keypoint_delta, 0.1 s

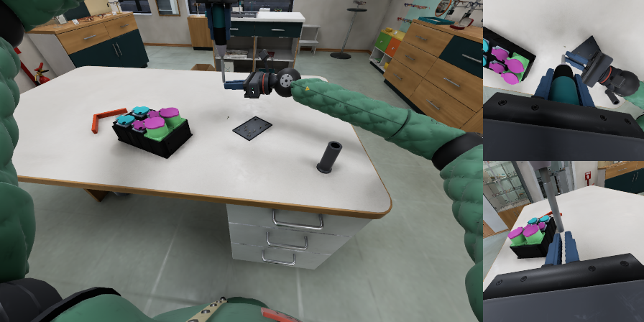R -48 270 643, -95 15 28, 29 0 96, 8. L -64 120 648, 0 100 0, 99 0 -10, 36. Base. Camera 444, 0 72 70, 100 0 0

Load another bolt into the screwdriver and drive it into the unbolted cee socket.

R514494484502513494505519502 L473496483494500501506500500 B500500500
